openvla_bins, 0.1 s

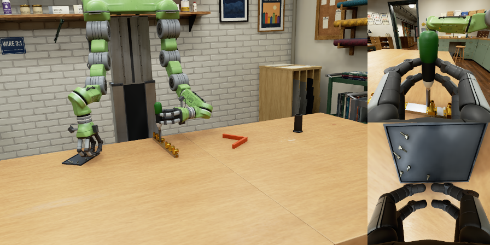R -391 144 1371, 15 97 21, 29 -25 92, 8, tips 18 -12 130, 18 12 131, -18 12 130, -18 -12 130. L -113 -22 1501, -86 15 -49, -51 -17 84, 22, tips 18 18 145, 18 -19 145, -18 -19 145, -18 19 145. Base. Camera 1242, -5 -97 -25

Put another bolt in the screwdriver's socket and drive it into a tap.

128 128 128 128 128 128 17 128 128 128 128 128 128 128 128 128 128 128 128 128 129 129 128 128 128 14 128 128 128 128 128 128 128 128 128 128 128 128 128 128 128
